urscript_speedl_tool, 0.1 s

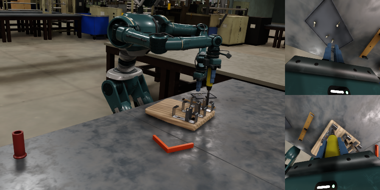R 386 384 1417, 3 100 -1, 23 -2 -97, 33. L 408 548 1761, 0 100 0, -56 0 -83, 10. Base. Camera 1353, 2 33 94, 100 -5 0

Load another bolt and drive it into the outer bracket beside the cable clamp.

speedl(in_tool([0.013, 0.007, 0.022, 0.00, 0.00, 0.00]), a=5) # right
rq_move(255) # right
speedl(in_tool([0.000, 0.000, 0.000, 0.00, 0.00, -0.17]), a=5) # left
rq_move(231) # left
set_base([0.000, 0.000, 0.00])
